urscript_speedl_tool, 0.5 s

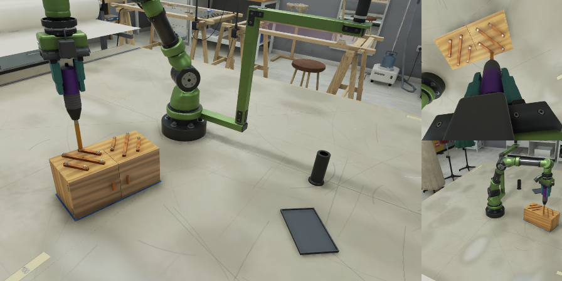R -312 292 709, 1 100 -2, -83 0 -56, 37. Camera 1348, 3 51 86, 100 -6 0

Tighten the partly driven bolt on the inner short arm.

speedl(in_tool([0.082, -0.060, -0.025, 0.00, 0.00, 0.00]), a=5)
rq_move(182)
